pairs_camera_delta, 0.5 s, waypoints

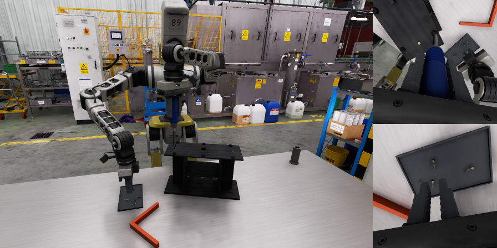R -226 257 785, 1 94 33, -16 -33 93, 14. L -46 -40 728, -2 93 36, -73 23 -65, 30. Base. Camera 570, 1 -94 -34

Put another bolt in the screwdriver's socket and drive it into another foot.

R: position x=-10 y=+12 z=+4 rotation rx=+0.3 ry=+5.1 rz=+3.2 | L: position x=-1 y=-1 z=-1 grip=-29 | base forward=+0 left=+0 turn_left=+0.0
